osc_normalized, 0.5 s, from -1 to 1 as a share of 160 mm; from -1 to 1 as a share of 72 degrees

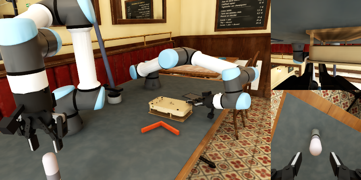R 473 -719 994, -1 1 -100, -89 -45 1, 61. L 555 78 841, -93 24 -27, -24 -97 0, 12. Camera 913 -887 1257, -59 74 -32, 79 61 -6

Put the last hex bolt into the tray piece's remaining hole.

[0.002, 0.002, 0.000, 0.000, 0.000, 0.000, -0.44, -0.057, 0.140, 0.158, -0.020, -0.077, -0.007, 0.49]
